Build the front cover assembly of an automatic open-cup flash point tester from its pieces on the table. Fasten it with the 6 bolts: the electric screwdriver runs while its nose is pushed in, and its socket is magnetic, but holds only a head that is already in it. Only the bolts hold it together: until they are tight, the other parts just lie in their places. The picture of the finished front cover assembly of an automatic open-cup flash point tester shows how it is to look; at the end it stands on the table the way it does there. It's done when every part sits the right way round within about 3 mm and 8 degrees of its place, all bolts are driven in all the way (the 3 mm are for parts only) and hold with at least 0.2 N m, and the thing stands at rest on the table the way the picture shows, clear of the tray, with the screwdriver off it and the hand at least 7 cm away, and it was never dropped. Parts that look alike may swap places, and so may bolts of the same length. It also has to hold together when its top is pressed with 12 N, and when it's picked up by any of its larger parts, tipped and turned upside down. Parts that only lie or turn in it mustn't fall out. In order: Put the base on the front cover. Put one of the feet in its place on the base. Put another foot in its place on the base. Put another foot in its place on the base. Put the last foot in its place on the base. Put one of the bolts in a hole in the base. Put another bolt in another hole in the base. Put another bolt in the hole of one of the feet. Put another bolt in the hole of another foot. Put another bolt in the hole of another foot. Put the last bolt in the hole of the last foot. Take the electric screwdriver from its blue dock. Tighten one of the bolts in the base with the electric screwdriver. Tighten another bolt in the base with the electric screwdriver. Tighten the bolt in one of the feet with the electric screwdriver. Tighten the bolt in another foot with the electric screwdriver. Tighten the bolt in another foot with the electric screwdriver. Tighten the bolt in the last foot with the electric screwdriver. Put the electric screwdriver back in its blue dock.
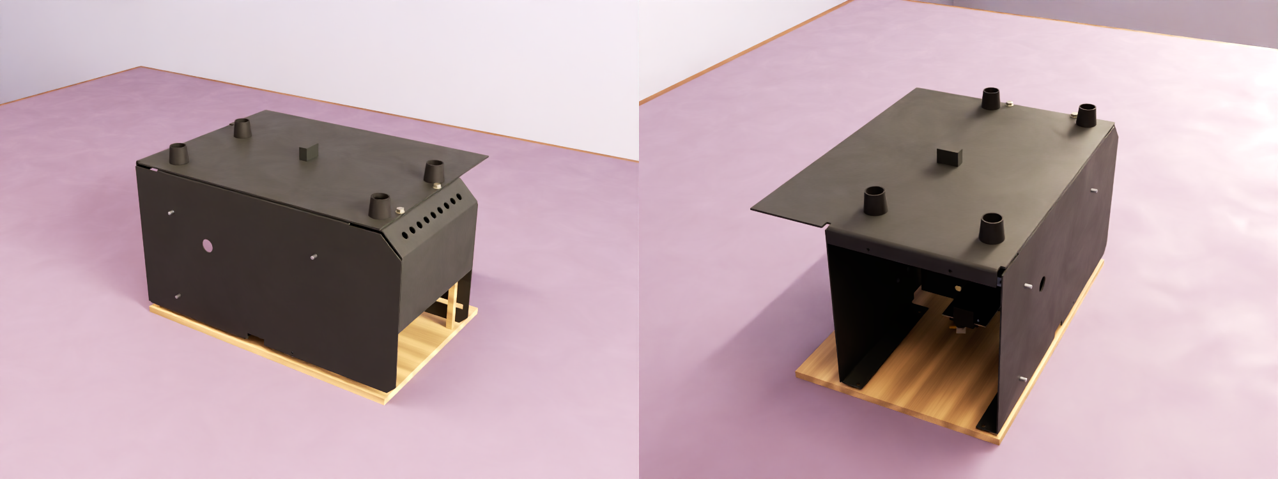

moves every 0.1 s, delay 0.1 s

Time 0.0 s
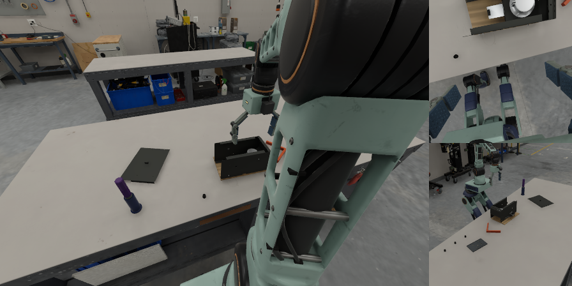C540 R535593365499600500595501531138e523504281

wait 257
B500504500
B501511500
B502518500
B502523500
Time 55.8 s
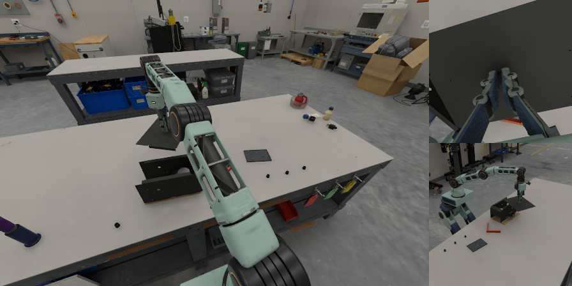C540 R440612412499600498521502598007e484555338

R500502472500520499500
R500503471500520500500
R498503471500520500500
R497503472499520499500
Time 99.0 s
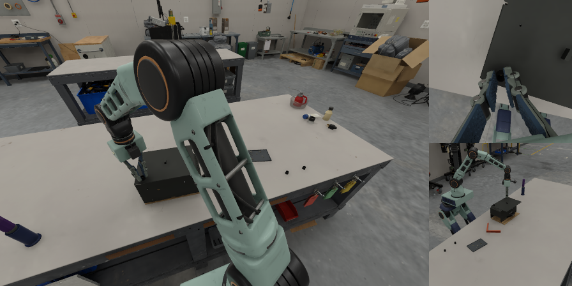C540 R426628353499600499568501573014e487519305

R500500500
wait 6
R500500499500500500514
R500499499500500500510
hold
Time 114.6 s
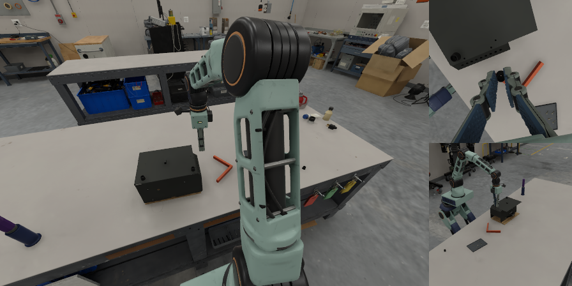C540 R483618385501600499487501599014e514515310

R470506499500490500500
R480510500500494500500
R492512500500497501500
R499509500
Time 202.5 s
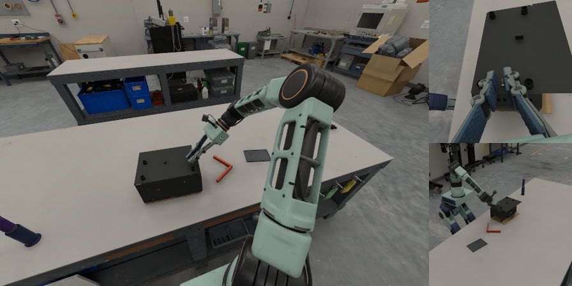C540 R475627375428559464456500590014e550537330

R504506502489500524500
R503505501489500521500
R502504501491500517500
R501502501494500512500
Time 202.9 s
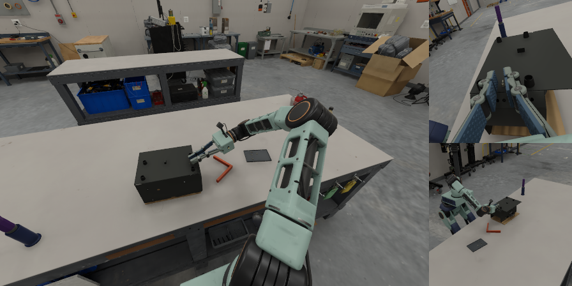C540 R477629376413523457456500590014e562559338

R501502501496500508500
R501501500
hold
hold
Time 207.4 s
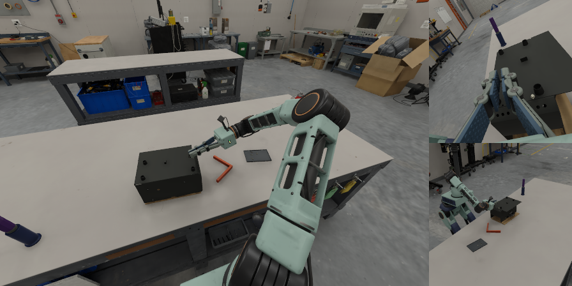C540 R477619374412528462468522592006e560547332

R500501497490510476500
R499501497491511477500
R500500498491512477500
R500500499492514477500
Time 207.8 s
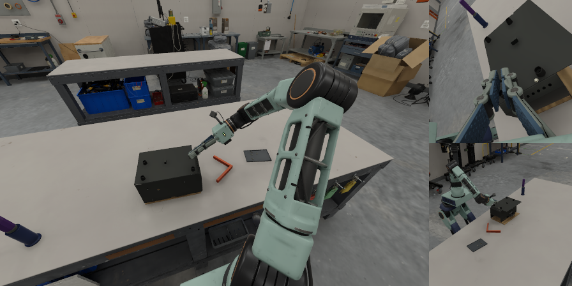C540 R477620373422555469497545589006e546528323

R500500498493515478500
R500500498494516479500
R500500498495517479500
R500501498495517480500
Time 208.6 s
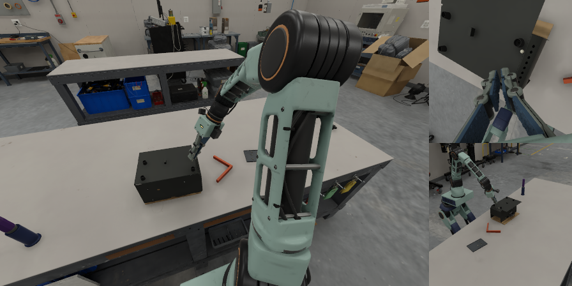C540 R478620371455589488563541566006e526513306

R500501498501522483500
R500501497503522484500
R500501497503521484500
R500500498503519486500
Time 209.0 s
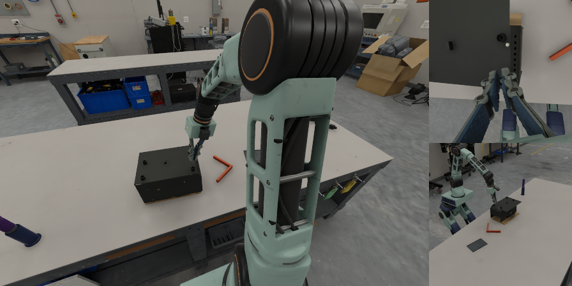C540 R478620370477597500589521541006e518509298

R500500498502516488500
R500501498502512492500
R501505500501507495500
R501506500500503497500
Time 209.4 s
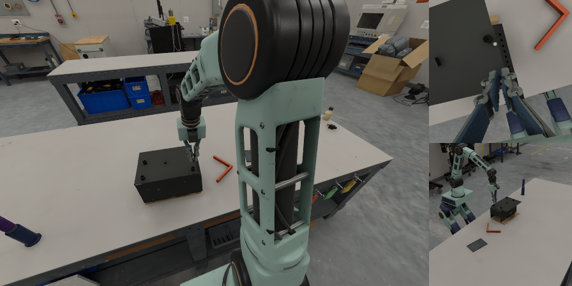C540 R478620369496600507598503519006e513508295

R500504500500502499500
hold
hold
hold
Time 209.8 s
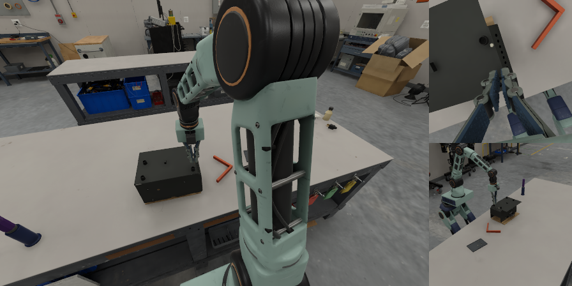C540 R478622369499600507599500515006e512509296

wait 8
R500501500500500501500
R501503500499500502500
R502505500499500503500
R502506500500500504500
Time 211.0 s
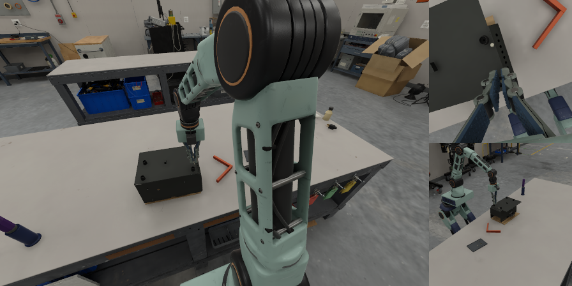C540 R478623369497600507599502515006e512509296

R500506500500500504500
R500505500500500503500
R500506500
R500506500
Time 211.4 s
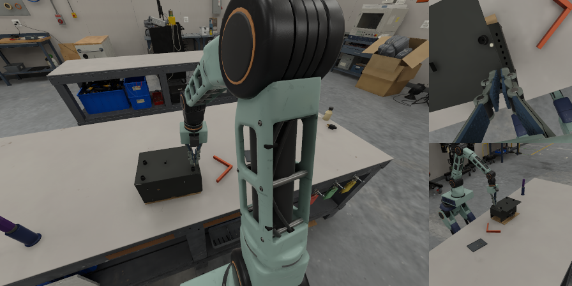C540 R478625369492599507599507515006e513509297

R500505500
R500504500
R500503500
R500502500
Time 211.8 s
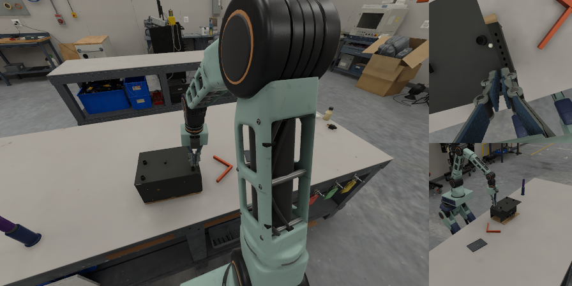C540 R478627369491599507599507515006e513509298

R501502500
R501502499
R500502499
R500502499499500500500
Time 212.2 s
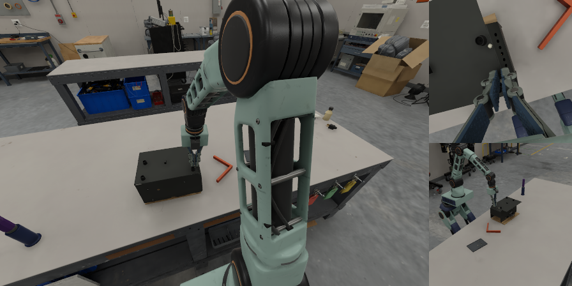C540 R478628369491599507599508515006e513509298

R500503500
R500503500
hold
hold
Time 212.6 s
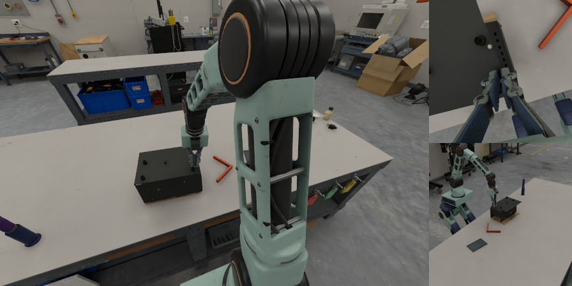C540 R478629369491599506599508515006e513510299

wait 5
R500499500499500501500
R500499501
R500500501
R500501501
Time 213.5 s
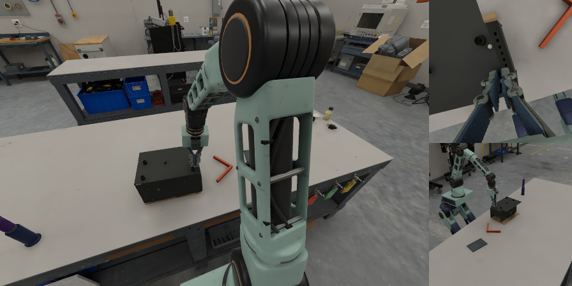C540 R478629369490599505598509515006e513510299

R500502501
hold
R500500500
hold
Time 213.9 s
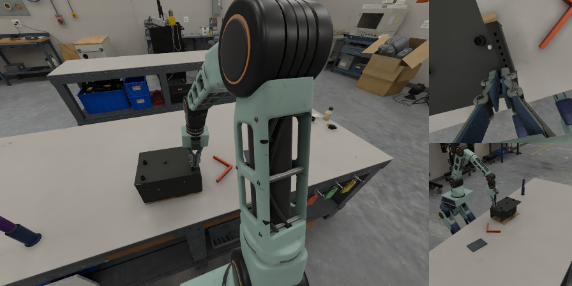C540 R478630369490599505598509515006e513510300

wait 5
R500500500500500500515
R500500500500500500504
hold
hold
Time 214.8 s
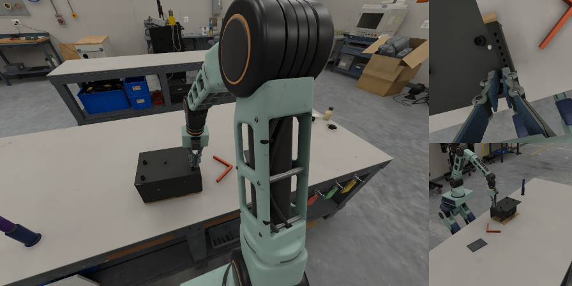C540 R478630369490599505598509515016e513510300

hold
hold
hold
hold
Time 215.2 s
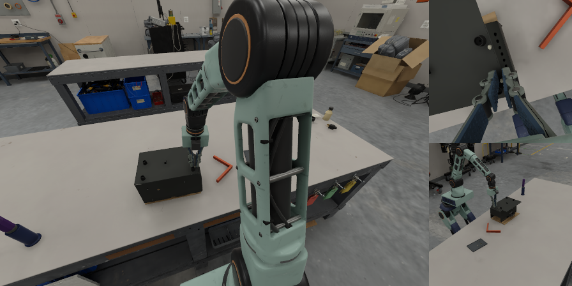C540 R478630369490599505598509515010e513510300

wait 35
R500497500
R501490500
R505483503500500500505
R513479508500501500500
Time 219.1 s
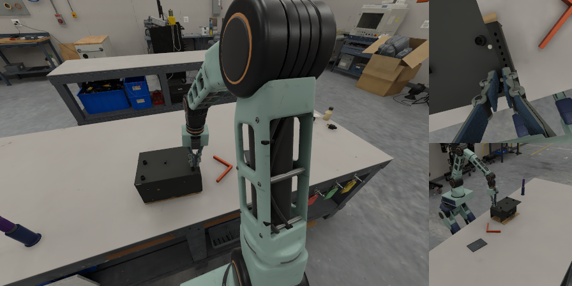C540 R479628369490599505598509515010e514509298

R525485516499502499511
R536497523499503499500
R541510527498504499500
R542516526499504499500
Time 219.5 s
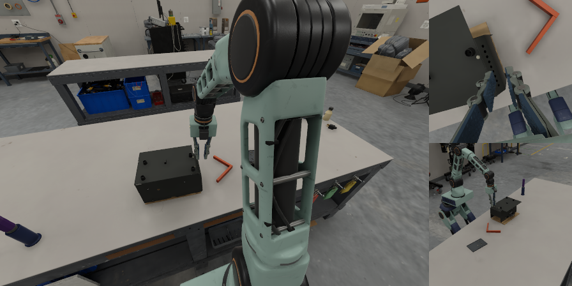C540 R489622375491600505599508512021e516509299

R540518526500503498500
R541519528500503498500
R541520530499504498500
R541520530500504499500
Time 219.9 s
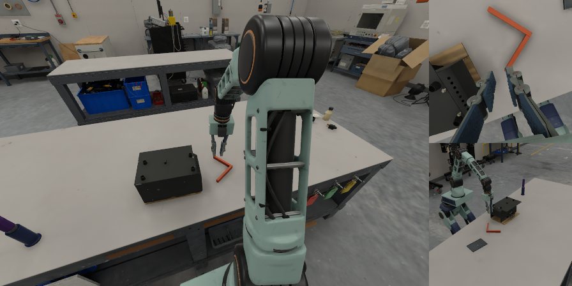C540 R506629387493600503600507507021e520515310

R540519528500504499500
R542520528500504498500
R540520527500503498500
R541520527500503498500
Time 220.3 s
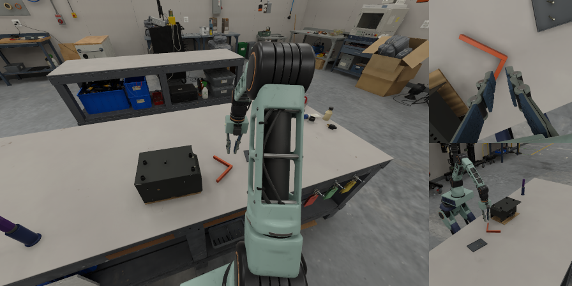C540 R524638399495600502600505501021e526523323

R541519527500504499500
R542520528500504499500
R541521528500503499500
R538522529500503498500
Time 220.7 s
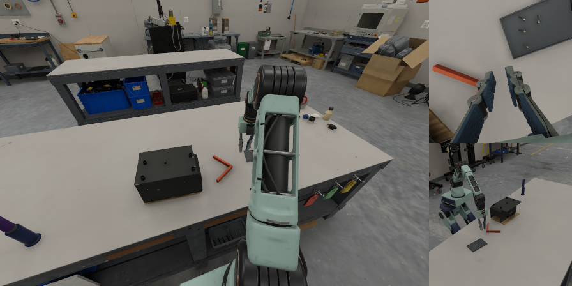C540 R545648412497600500600503495021e535540337

R536521528501504498500
R533519525501503498500
R528517519500502499500
R522518514500502499500
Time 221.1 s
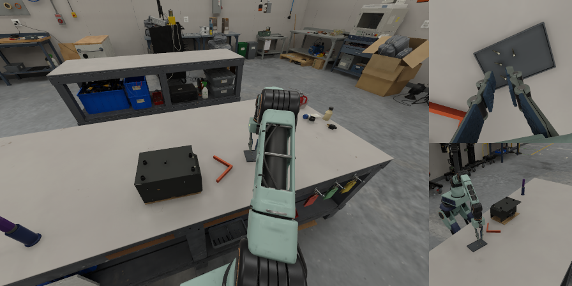C540 R559656422499600500600501491021e540552344

R515517509
R506513504
R501508501
hold
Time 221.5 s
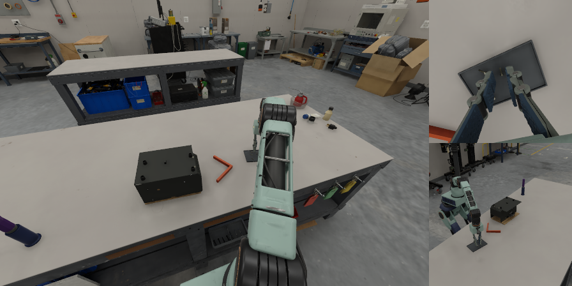C540 R565663426499600499599501489021e543563347

R500501500
hold
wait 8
R500500500500500500489
R500502499
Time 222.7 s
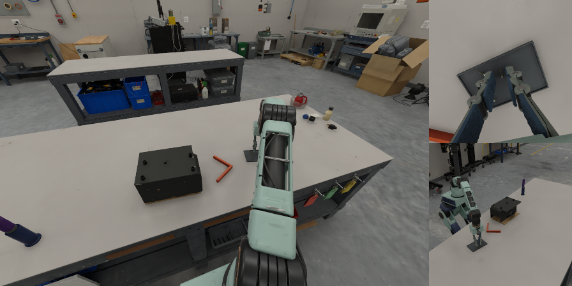C540 R565664426499600500599501489021e543563347

R500504498500499500500
R500505498
R501505499500499500500
R501506499
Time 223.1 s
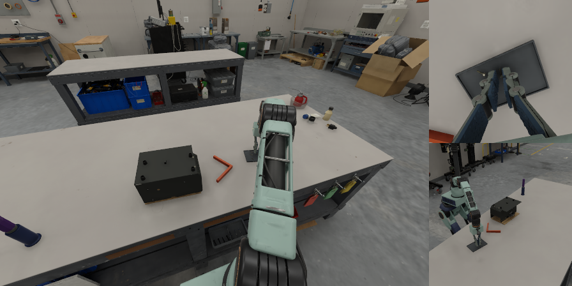C540 R565665426499600500600501490010e544563347

R500505499
R499503499
R500502500
R500502500
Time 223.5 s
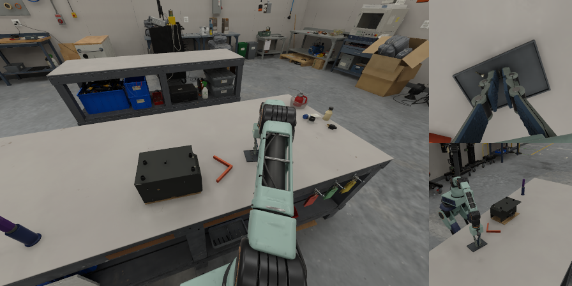C540 R565667425499600500600501490010e544564348

R500503500
R500503500
R500500500
hold
